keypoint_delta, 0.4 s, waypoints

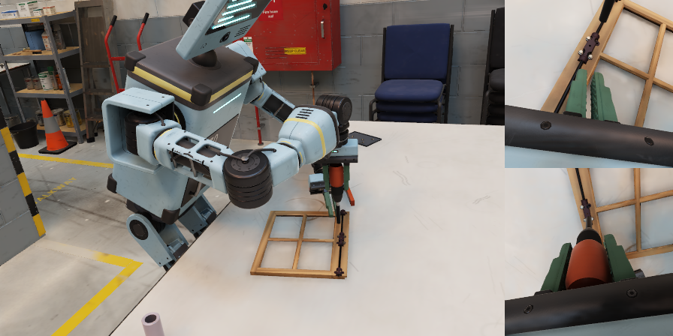R 159 565 1064, 1 100 1, -98 0 21, 38. L 159 699 1147, 4 61 -79, -100 0 -5, 7. Base. Camera 755, -5 42 91, 99 11 0

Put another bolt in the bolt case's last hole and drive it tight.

R494495495462500507536499492 L546478578460526531469526518 B500500500
